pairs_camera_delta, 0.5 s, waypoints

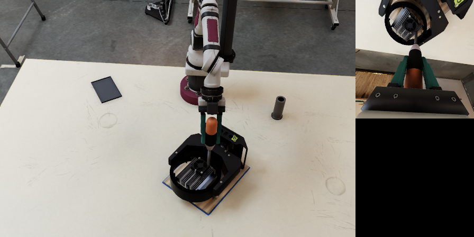R 105 68 1301, 0 94 33, 100 0 0, 35. Camera 1267, 0 -68 -73

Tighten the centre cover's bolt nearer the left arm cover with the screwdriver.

position x=+64 y=-47 z=+45 rotation rx=+0.4 ry=+0.2 rz=-0.2 grip=-35
